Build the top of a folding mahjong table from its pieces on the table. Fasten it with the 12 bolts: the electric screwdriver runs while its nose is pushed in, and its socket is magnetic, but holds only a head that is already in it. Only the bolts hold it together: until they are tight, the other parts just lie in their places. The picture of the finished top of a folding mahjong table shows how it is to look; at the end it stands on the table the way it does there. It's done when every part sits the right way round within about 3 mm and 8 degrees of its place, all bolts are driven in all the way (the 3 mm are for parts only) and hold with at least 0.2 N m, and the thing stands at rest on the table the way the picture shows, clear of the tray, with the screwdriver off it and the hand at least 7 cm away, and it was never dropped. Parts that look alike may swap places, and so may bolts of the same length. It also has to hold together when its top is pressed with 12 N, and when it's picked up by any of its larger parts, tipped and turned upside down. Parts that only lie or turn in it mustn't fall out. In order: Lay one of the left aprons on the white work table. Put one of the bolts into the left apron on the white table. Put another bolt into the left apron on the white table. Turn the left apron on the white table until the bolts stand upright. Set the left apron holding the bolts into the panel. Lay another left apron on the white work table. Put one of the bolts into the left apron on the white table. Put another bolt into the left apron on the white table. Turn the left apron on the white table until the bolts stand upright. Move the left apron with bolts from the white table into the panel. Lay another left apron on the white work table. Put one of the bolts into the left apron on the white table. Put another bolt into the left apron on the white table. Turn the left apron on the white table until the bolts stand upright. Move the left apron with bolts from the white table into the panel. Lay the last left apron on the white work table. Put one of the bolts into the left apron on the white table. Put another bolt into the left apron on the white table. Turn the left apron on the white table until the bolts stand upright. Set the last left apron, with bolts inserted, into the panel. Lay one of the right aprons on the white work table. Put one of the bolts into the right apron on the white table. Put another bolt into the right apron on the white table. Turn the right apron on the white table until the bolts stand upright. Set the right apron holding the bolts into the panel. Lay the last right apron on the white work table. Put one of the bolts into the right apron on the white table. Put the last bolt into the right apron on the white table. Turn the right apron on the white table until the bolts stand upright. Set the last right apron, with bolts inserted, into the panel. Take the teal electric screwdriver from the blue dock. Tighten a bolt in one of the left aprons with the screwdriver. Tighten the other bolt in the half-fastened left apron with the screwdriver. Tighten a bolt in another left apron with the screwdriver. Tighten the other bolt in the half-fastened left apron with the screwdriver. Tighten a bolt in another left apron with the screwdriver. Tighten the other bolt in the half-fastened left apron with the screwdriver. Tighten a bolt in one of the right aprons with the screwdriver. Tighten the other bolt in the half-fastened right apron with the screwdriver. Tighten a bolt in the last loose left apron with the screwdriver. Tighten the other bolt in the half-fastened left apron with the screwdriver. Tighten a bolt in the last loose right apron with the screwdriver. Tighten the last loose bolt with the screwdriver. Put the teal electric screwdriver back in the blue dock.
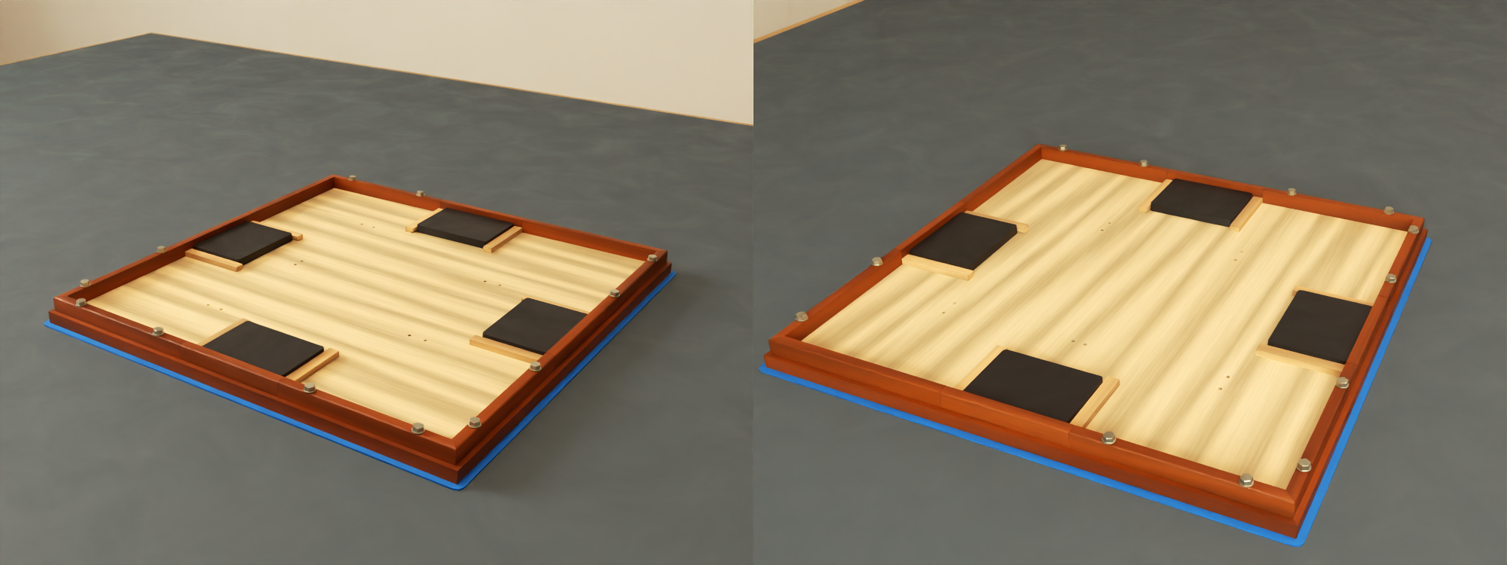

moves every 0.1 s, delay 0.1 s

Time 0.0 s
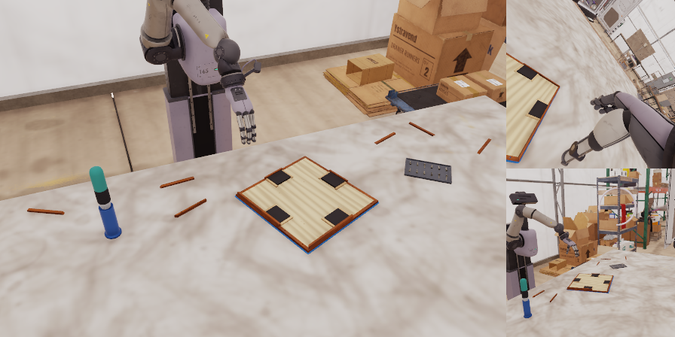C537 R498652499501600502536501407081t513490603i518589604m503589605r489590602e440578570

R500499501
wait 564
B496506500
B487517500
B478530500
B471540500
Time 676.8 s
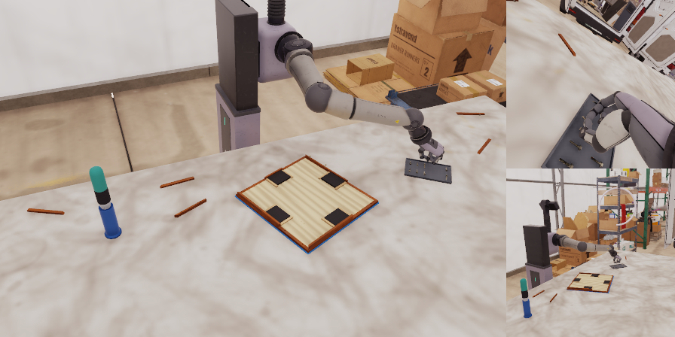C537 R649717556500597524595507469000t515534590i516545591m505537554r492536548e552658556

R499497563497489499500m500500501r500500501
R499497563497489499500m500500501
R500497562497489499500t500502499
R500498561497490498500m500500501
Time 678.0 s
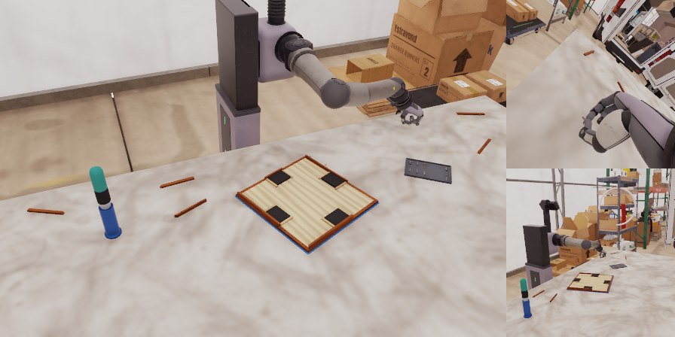C537 R647716610499599513600501500000t515533591i516544591m505537556r492535551e565657559

hold
hold
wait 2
B504500500
Rt499502499 B514500500
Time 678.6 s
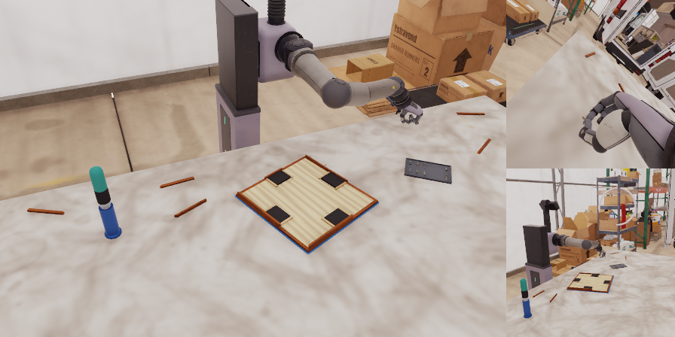C537 R647716611499599513600501500000t515533591i516544591m505537556r492535551e565657559

B527500500
B540499501
Rt500502499 B551499501
B558499501
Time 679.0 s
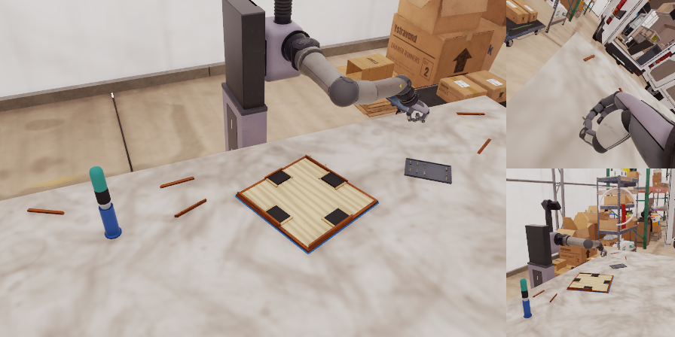C537 R656715614499599514600501501000t514534591i516544591m505537557r492535551e575657563

B563499501
B565499501
B565500501
B561500501
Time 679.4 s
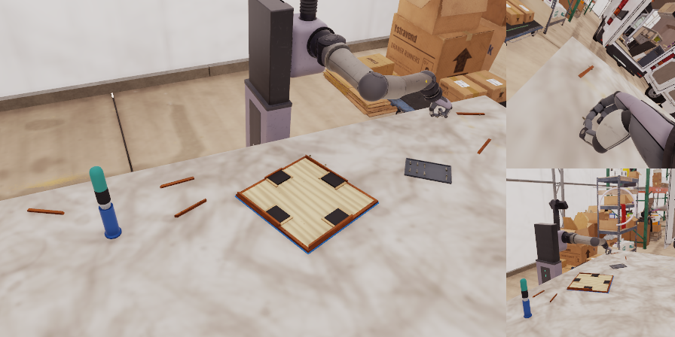C537 R684716625499599513600501501000t514534591i516544591m505537557r492535551e605657575

B554499500
B545499500
B535499501
B523500501
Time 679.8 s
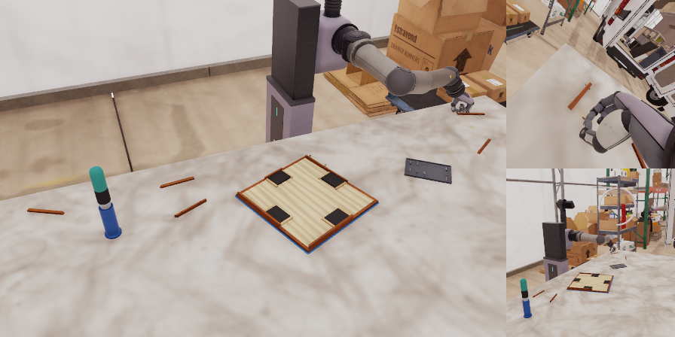C537 R705716633499599513600501501000t514534591i516544591m505537557r492535551e624657582

hold
hold
hold
hold
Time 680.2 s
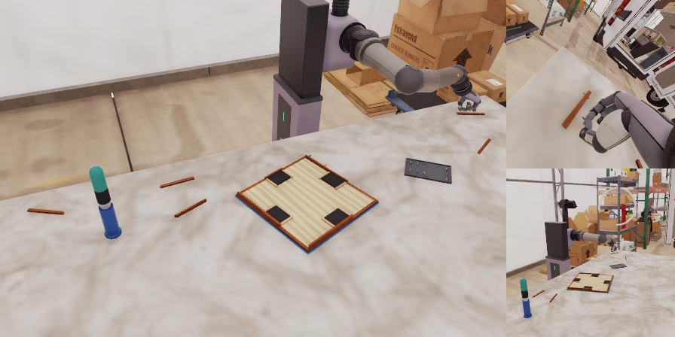C537 R708716635499599513600501501000t514534591i516544591m505537557r492535551e626657583

hold
hold
hold
hold
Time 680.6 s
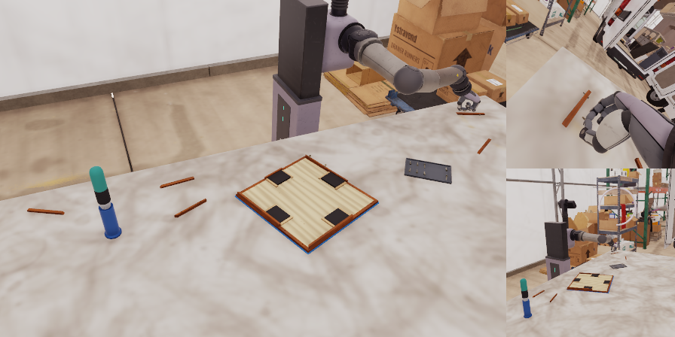C537 R708716635499599513600501501000t514534591i516544591m505537557r492535551e626657583

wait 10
R500500500
R501502498
R503506496500501500500
R503512497
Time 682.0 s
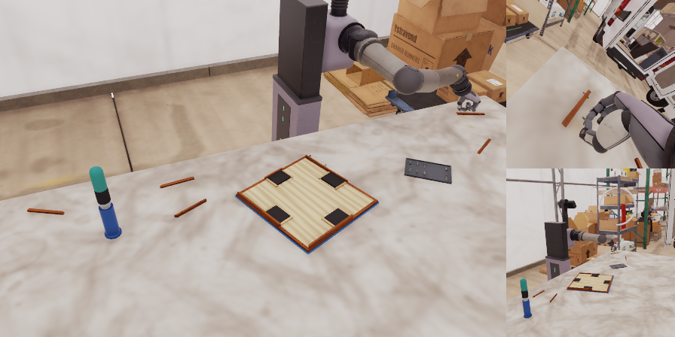C537 R708716634499599513600501501000t514534591i516544591m505537557r492535551e626657583

R503515500
R501514502
R500510503
R499506502
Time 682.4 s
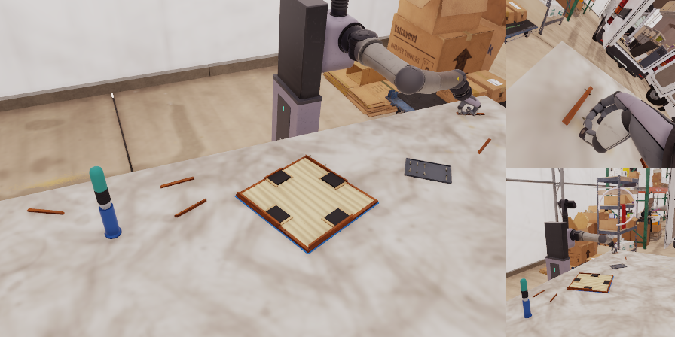C537 R709720634499599514600501500000t514534591i516544591m505537557r492535551e628657583

R500503501
hold
R500500501
hold
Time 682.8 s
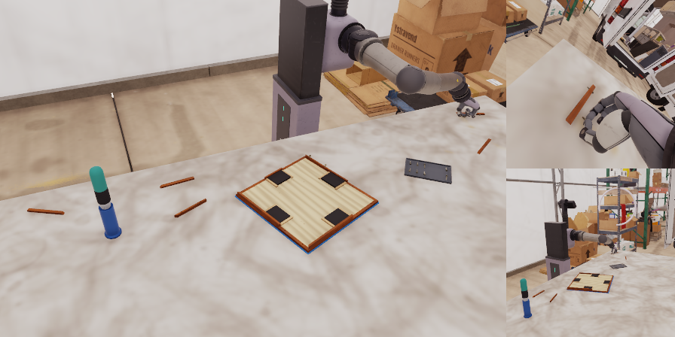C537 R709722634499599514600501500000t514534591i516544591m505537557r492535551e629657584

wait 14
R500500502
R500501503
R501502505
R501502505
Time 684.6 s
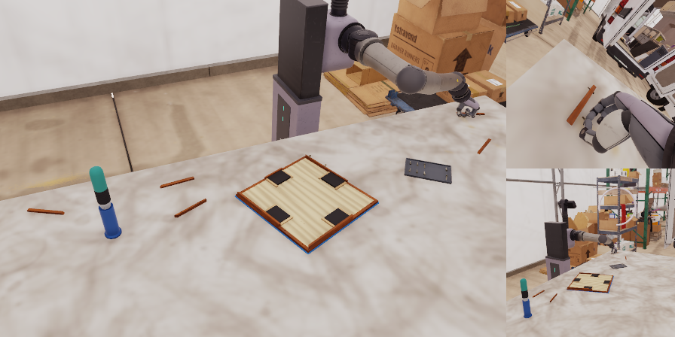C537 R709723634499599514600501500000t514534591i516544591m505537557r492535551e629657584

R500502505
R500501504
R499500504
R499499503
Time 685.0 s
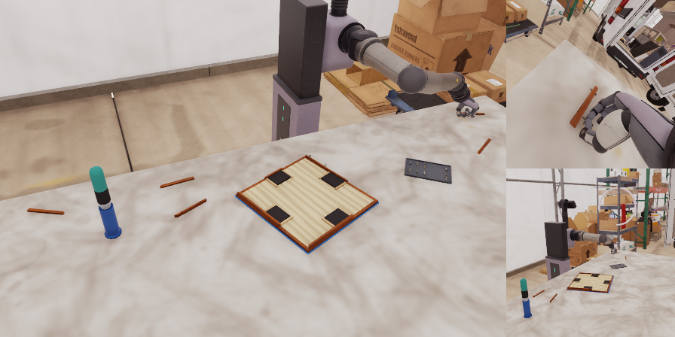C537 R710723636499599514600501500000t514534590i516545591m505537557r492535551e630657584

R498499503
hold
R499498502
R500499502
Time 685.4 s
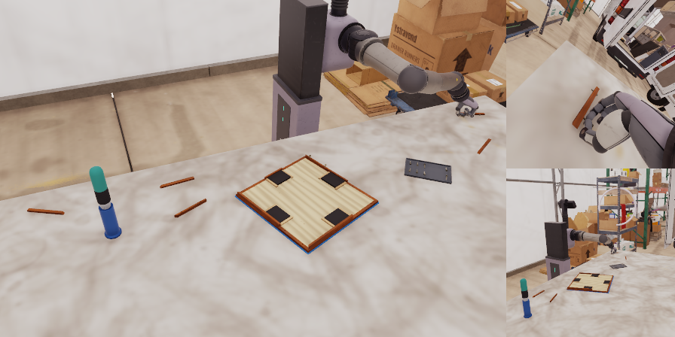C537 R709723637499599514600501500000t514534590i516545591m505537557r492535551e630657584

hold
R501500503
R501501503
R500501503
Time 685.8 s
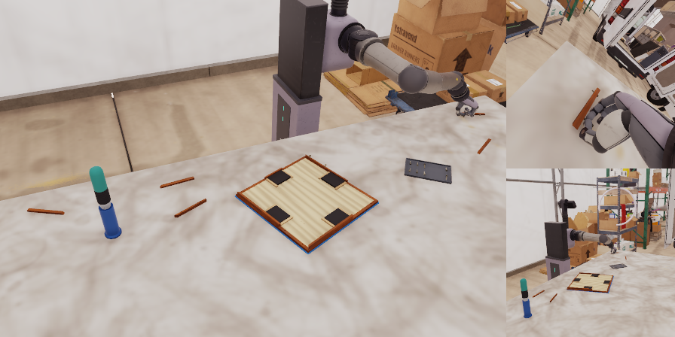C537 R709723637499599514600501500000t514534590i516545591m505537557r492535551e631657585

R499500503
R499500503
hold
hold
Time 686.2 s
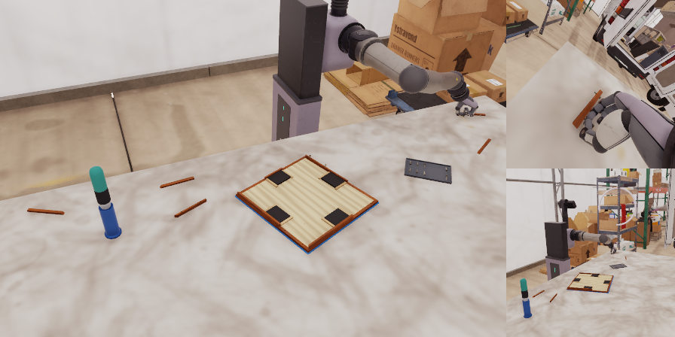C537 R709723638499599514600501500000t514534590i516545591m505537557r492535551e631657585

hold
hold
hold
hold
hold
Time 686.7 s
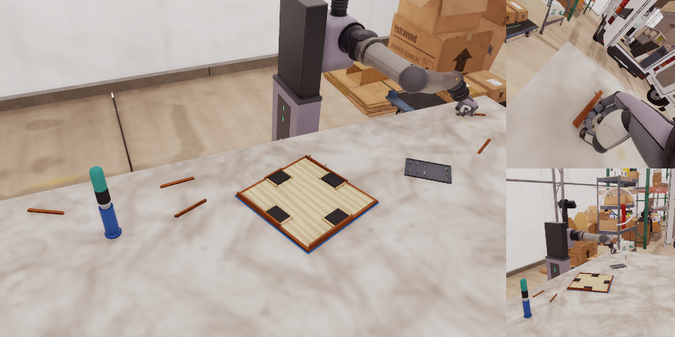C537 R709723638499599514600501500000t514534590i516545591m505537557r492535551e631657585

hold
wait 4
R500500500
R500500499
R499499496500502500500
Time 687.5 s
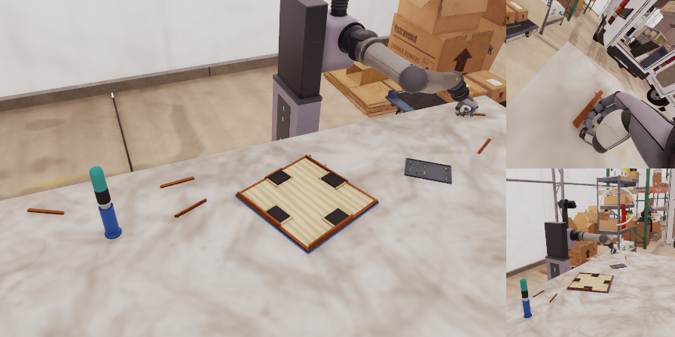C537 R709723638499599514600501500000t514534590i516545591m505537557r492535551e631657585

R498498494500505500500
R498497494499507499500
R498497495499508499500
R498497497500507500500
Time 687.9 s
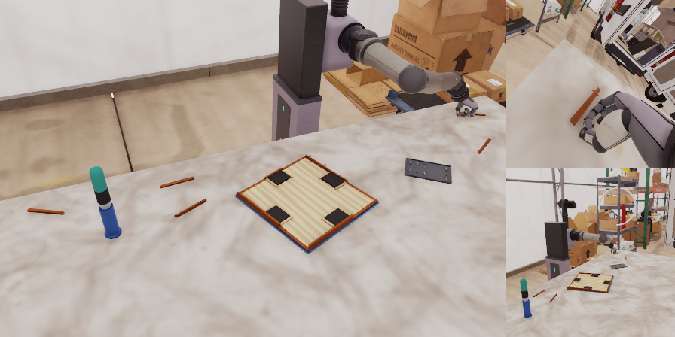C537 R709723636500599513600501495000t515534590i516545591m505537557r492535551e630657584

R498498498500505500500
R499499499500503500500
hold
hold
